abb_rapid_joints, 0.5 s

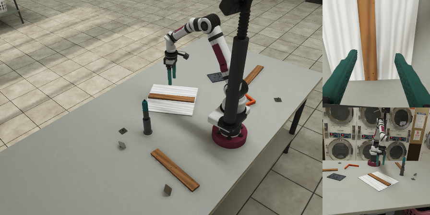R joints 6 28 98 -17 64 -46, 408 -40 156, -1 0 -100, -38 92 1, 62. Camera -442 906 975, 55 -55 -62, -73 -68 -5
MoveAbsJ [5.6,28.4,97.7,-17.3,63.9,-45.6], vmax, fine, tool0;
g_MoveTo 62.0;

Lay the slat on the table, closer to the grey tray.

MoveAbsJ [7.0,42.4,96.6,-12.0,47.9,-49.2], vmax, fine, tool0;
